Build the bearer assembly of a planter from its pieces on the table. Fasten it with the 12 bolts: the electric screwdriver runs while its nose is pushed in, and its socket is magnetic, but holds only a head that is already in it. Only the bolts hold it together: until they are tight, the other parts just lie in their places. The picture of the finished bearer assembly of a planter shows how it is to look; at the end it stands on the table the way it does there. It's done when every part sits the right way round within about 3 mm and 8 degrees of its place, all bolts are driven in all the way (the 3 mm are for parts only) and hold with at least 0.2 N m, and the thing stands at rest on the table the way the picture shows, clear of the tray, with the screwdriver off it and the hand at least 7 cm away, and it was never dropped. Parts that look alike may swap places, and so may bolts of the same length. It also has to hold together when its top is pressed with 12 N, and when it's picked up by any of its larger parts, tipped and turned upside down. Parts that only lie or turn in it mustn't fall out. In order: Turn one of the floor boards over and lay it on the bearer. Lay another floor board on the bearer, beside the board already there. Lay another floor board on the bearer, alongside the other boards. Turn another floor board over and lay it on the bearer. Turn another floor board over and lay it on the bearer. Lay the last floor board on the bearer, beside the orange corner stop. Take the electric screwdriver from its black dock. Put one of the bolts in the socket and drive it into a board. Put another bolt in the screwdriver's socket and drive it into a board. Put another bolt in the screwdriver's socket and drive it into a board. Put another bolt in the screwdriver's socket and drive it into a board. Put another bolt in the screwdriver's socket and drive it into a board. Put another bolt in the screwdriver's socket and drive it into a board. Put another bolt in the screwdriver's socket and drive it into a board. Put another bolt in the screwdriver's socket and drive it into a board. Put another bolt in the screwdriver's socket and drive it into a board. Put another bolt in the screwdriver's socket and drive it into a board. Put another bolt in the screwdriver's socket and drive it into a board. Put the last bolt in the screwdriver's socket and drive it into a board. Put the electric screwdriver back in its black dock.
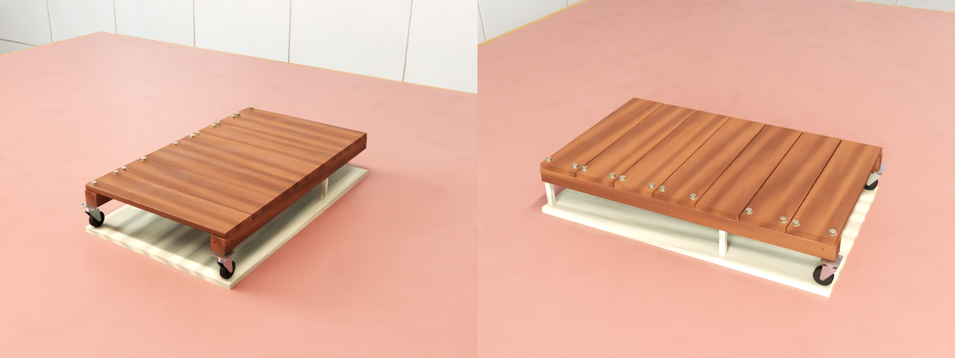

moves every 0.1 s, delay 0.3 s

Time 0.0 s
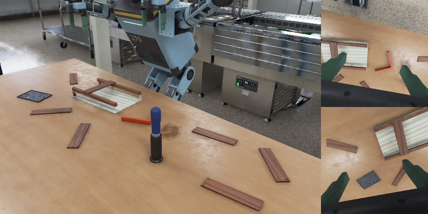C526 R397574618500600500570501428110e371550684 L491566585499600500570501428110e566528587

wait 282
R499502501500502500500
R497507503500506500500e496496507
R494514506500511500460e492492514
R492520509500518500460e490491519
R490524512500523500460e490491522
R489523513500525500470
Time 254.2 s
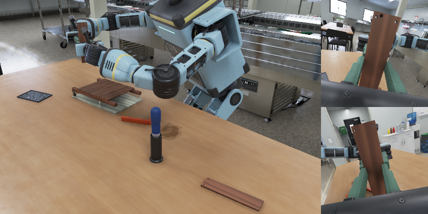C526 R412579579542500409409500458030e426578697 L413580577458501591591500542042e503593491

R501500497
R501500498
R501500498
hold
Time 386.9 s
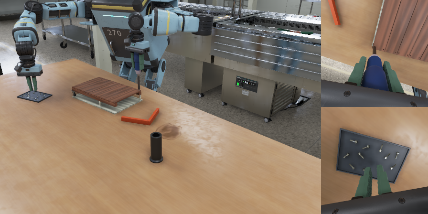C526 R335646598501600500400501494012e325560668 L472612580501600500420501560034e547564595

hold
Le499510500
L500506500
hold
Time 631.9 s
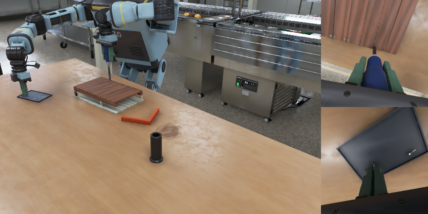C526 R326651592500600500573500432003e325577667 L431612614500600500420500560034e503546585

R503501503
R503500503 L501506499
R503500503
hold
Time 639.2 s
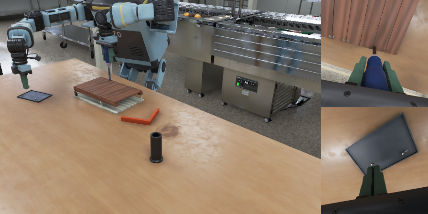C526 R328642594499600500573500432002e323572670 L431613614500600501420500560034e502547585

hold
R500498499 L500504499500500499500
R499493499 L499499499501500498500
R504490500500501497500 L497496497503500496500
R519493502500502489500 L493497495505500492500
R532497504501502482500 L489499493507500489500
R537499505502503480500 L487499491508500487500
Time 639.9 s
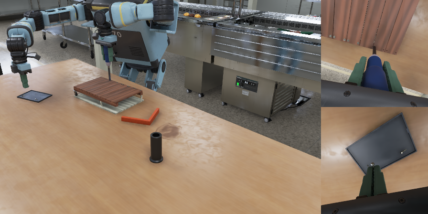C526 R328640594500600500573500432002e323572670 L431612614502600502420500560034e502547585

R537498505502505480500 L486501490509500486500
R538497505502505479500 L486503491509500487500
R539496505503506479500 L487504492508500488500
R538496504504507480500 L490502494506500491500
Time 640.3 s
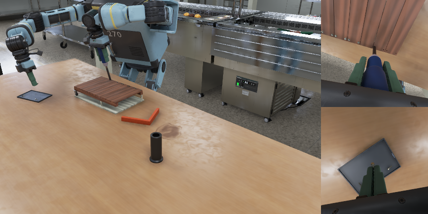C526 R341638595525597501568483429002e322574671 L426612610520597514421508561034e492549585

R537495504505507480500 L494501496504500493500
R537494505505507480500e500512503 L497499498
R536492506506508481500 L498495499500500500500
R534491507507509481500 L500488500498500503500
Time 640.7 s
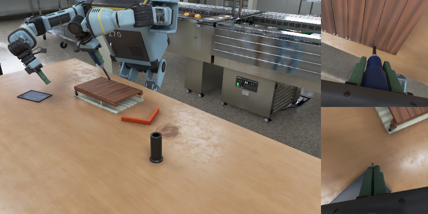C526 R358637597553584501553468421002e322580673 L422614607536590525423514562034e479553588

R532490506508509481500 L500480499497500505500
R531490504509509481500 L498473498497500505500
R530489502510510482500 L495468496496500506500
R529490501510511482500 L490467493493500509500e507476504
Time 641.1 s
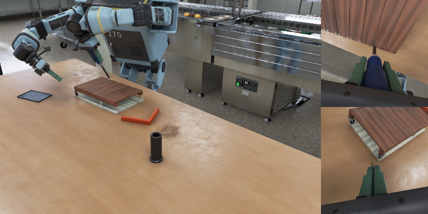C526 R373633600576565500532463413002e321585675 L421610607535591524423514562034e478552588

R528490500511511482500 L487468491491501512500
R527491500512510483500 L486469491490501514500
R527492500513511484500 L486470492490500514500
R528492499513511484500 L484472493491500513500
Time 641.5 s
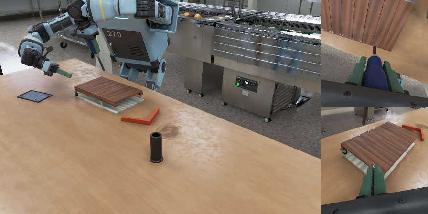C526 R387628600590543495508472404002e322592678 L418597604524596516421510561034e481544589

R527495498512510486500 L485478495493500510500
R526498497509507490500 L490491496497500505500
R522500497506504494500e505506496 L495502496
R516501497 L498507498500500500500
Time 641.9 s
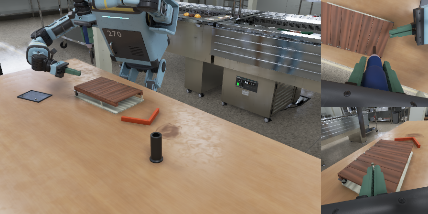C526 R399625600597521487488492401002e324599681 L411585601504600502421502561034e485536591

R509500498 L499507500
R504500500 L500505500
L500504500
L500503500
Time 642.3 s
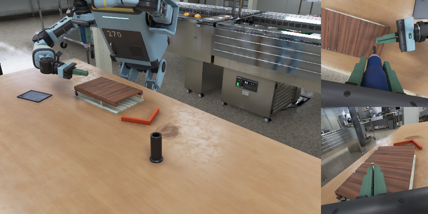C526 R407625599597515483483500402002e326603680 L409585600501600500421501561034e485536591

L500502500
L500501500
hold
hold
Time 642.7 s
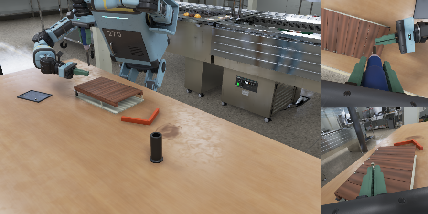C526 R408625599597515483483500402002e327603679 L409587600501600500421501561034e485537590

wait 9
L499500499
L496505497
L494510495
L496511497
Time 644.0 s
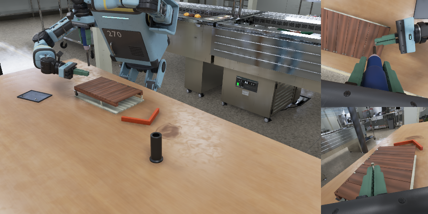C526 R408625599597515483483500402002e327603679 L409588600501600500421501561034e485537590

L498510500
R501499500 L500508501
L501507500
L501508500
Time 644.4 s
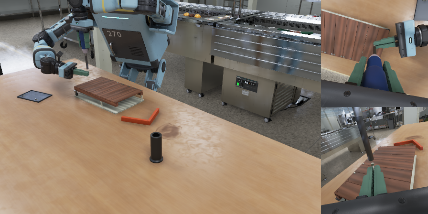C526 R408625599597515483483500402002e327603679 L407592598502600500421501561034e483539590

L501510500
L501509500
R500496500 L501507500e501500500
hold
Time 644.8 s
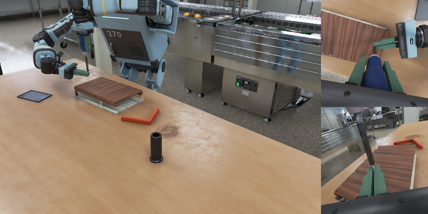C526 R408626599597516483482500402002e327603679 L407595599501600500421501561034e483541589

L500503501
R500497500500500499504 L500499501
L499497501
hold
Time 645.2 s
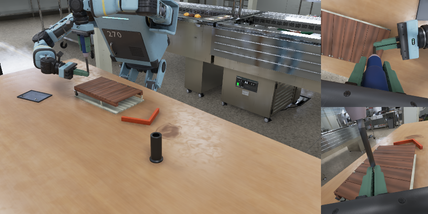C526 R408625599597516483482500402003e326603679 L407596599501600500420501561034e484541589

R500499500500500499504
hold
hold
R501499500500500500500
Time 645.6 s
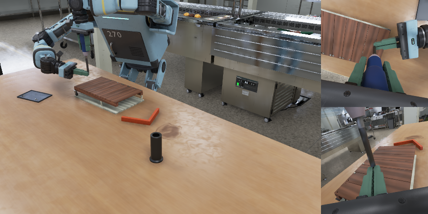C526 R408625599597515483482500402002e326603679 L407595599502600500421502561034e483540590

hold
hold
hold
hold
hold
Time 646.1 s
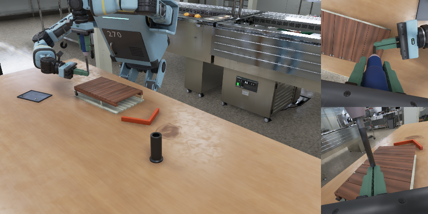C526 R408625599597515483482500402002e326603679 L407595599502600500421502561034e483540590

L500500501
L500498500
hold
L499498500
hold
L500499501500500501500
hold
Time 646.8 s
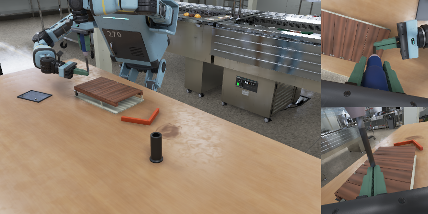C526 R408625599597515483482500402002e326603679 L407594598502600500421502561034e483540590

hold
hold
L499498500
hold
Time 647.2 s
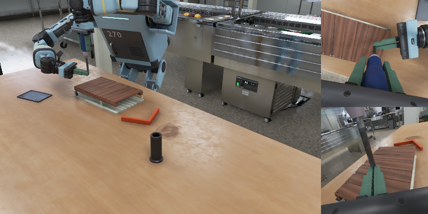C526 R408625599597515483482500402002e326603679 L408594599501600499421502561034e483540590

hold
hold
hold
hold
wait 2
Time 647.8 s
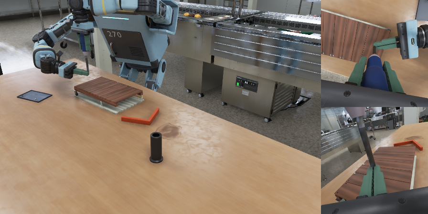C526 R408624599597515483482500402002e326603679 L407594599502600500421502561034e483540590

hold
hold
R500501500500500500514
R500501499500500500511 L500498500
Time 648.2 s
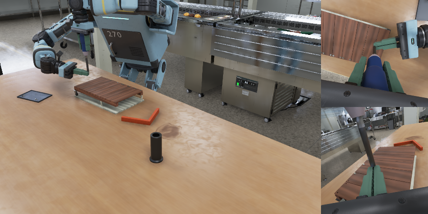C526 R408625599597515483482500402002e326603679 L407594599502600500421502561034e483540590

hold
hold
R495498501 L501496501
R488497503 L504491503
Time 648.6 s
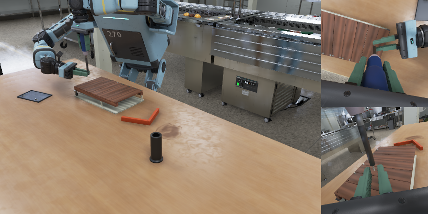C526 R408625599597515483482500402012e327603679 L407594599501600500421501561034e484540590

R478499503506500503500 L511491511
R470505502516501508500 L520496523
R465510501524503513500 L526503531
R464514500528504516500 L526509532
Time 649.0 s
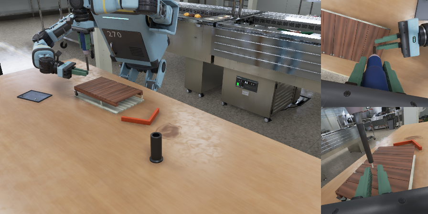C526 R405624599597515483482500402013e326603680 L408592599501600500421501561034e484539590

R464515499529507516500 L524512531501500500500
R464515498528510517500e495467492 L522514529e512499498
R464514498527512518500 L517513521
R463513498525514518500 L510510511
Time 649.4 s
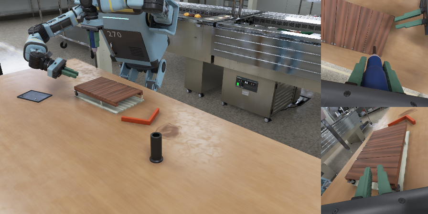C526 R391628600593536487476528407013e321592680 L418593611501600499421501561034e492537589

R462513498524516518500 L504507504
R460511497523519519500
R461509498520520519500 L500500500
R462508498518521519500
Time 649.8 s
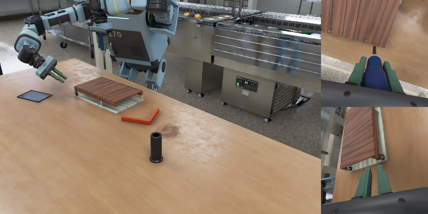C526 R375634599578562492451553431013e319579676 L425599620500600500421500561034e495538588

R462506497517523518500e505476491
R461505496515525518500
R461504497513526519500
R461504498511526519500
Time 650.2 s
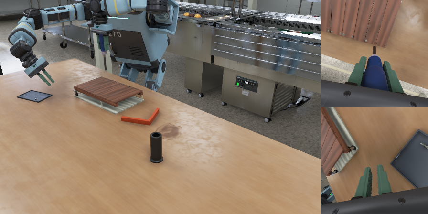C526 R358638598556583495420552468013e320569674 L426600620501600500421500561034e495538588

R460503499509527519500
R459503499508528519500e505491495
R464505499505525517500 L500501500e501500500
R474509500503520513500e503504496 L500504499
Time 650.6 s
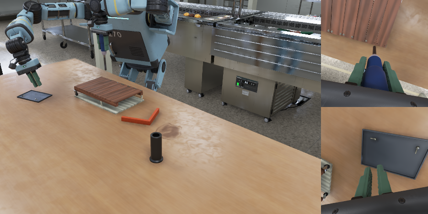C526 R341640597529596497405529512013e322560670 L426600620501600500421500561034e495538588

R484508498501513509500 L499504499
R494516501501506504500 L499506500500500500500
R500510499 L499504500
R501504500 L500503500
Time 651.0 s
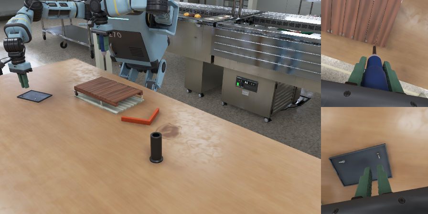C526 R325642596504600499412504548013e324558668 L425600620500600500421500561034e495538588

hold
hold
hold
hold
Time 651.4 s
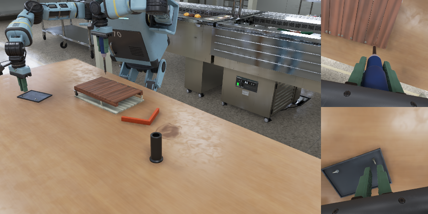C526 R324646597500600500415501553013e325560667 L425603620500600500421500561034e495539588

hold
hold
hold
hold
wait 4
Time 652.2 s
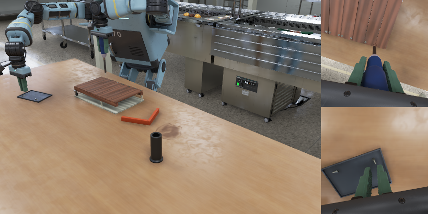C526 R324646597501600499415501553013e325560667 L425603620500600500421500561034e495539588

hold
hold
hold
hold
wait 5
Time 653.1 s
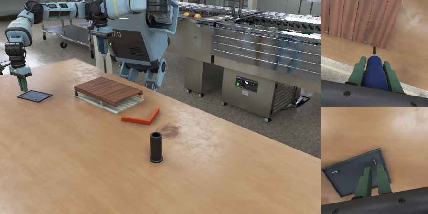C526 R324646597501600499415501553013e325560667 L425603620500600500421500561034e495539588

hold
hold
hold
hold
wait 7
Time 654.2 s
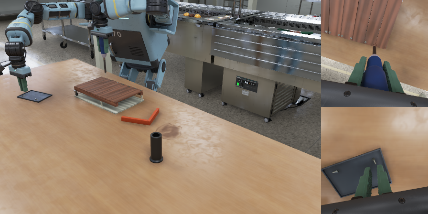C526 R324646597501600499415501553013e325560667 L425603620500600500421500561034e495539588

hold
hold
hold
hold
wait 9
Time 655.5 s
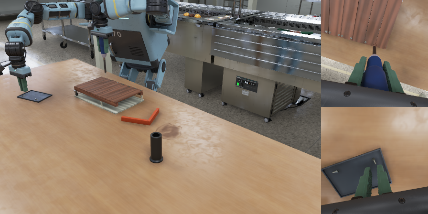C526 R324646597501600499415501553013e325560667 L425603620500600500421500561034e495539588

hold
hold
hold
hold
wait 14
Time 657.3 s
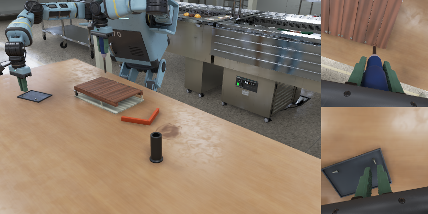C526 R324646597501600499415501553013e325560667 L425603620500600500421500561034e495539588

hold
R500502500 L501502500
R499505499 L501505500
R499508499 L500507499
R499509500501499500500 L500508498
R499508500 L500508498
R499506500 L501506499
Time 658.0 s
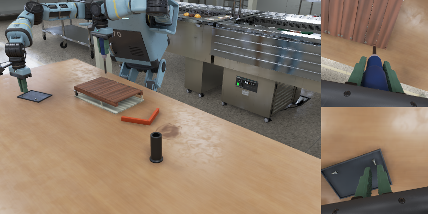C526 R324648596501600500415501553013e325561667 L426605620500600500421500561034e495540587

hold
R499500500 L501500500
hold
hold
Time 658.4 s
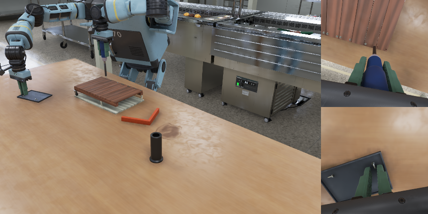C526 R323651596501600501415500552013e326563665 L426608619500600500421500561034e495542587

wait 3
L500500500
L500502500
L500504501
L500504501
L500504502
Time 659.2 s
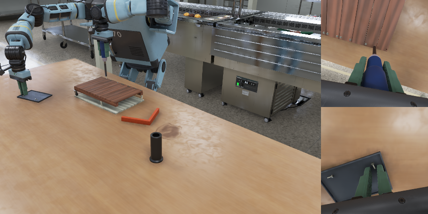C526 R323651596501600500415500552013e326564666 L426608619500600500421500561034e495542587

L500506501
L501506501
L500498500
hold
